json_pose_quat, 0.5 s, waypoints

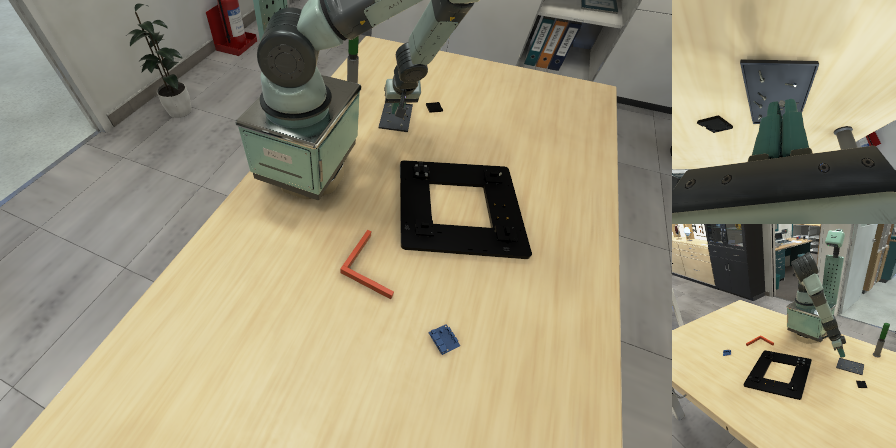R 151 305 72, -20 40 -90, -90 -44 0, 6. Camera 394 -654 743, -26 55 -79, 91 42 -1
{"arm": {"position": [0.151, 0.305, 0.072], "rotation": [0.120, -0.825, 0.517, 0.195], "gripper": 0.006}}

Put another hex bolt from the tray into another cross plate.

{"arm": {"position": [0.190, 0.271, 0.085], "rotation": [0.098, -0.669, 0.731, 0.090]}}
